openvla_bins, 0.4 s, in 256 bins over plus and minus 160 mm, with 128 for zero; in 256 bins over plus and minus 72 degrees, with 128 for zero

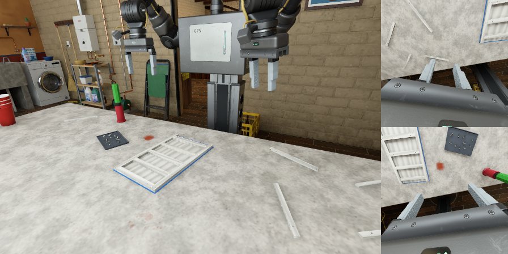R -193 -222 805, 3 92 39, -87 -17 46, 110. L 195 -114 541, 17 88 44, -53 -29 79, 44. Base. Camera 388, -3 -92 -40

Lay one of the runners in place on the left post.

128 128 128 128 128 128 255 158 179 158 151 186 141 102 128 128 128
